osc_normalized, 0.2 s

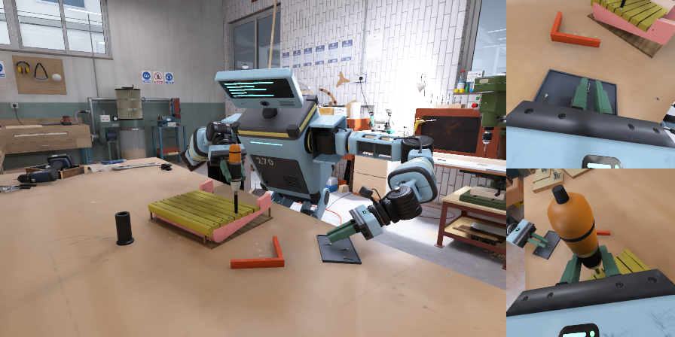R 611 182 944, 42 72 -55, 86 -51 0, 35. L 512 450 792, 46 -74 -50, -85 -53 -1, 13. Base. Camera 1240 719 1153, -78 -59 -22, -60 80 0

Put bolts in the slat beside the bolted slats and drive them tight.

[0.012, -0.001, 0.001, 0.000, 0.000, 0.000, 1.00, 0.000, 0.000, 0.000, 0.000, 0.000, 0.000, 0.76, 0.000, 0.000, 0.000]
